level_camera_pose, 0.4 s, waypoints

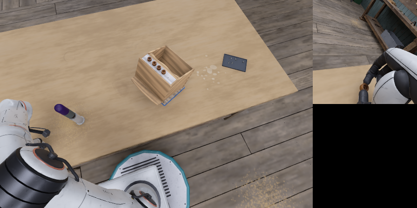R -534 799 32, -2 100 -3, -45 -4 -89, 6, tips 25 47 154, 26 84 157, 9 64 89, -15 61 80, -31 60 72. Base. Camera 838, 2 94 35, 100 -3 0
R366700258498600497455496411006t500500500i500500500m500500500r500500500l500500500 B500500500

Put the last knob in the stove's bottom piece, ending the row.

R386672270498600497444496417000t501504499i501495498
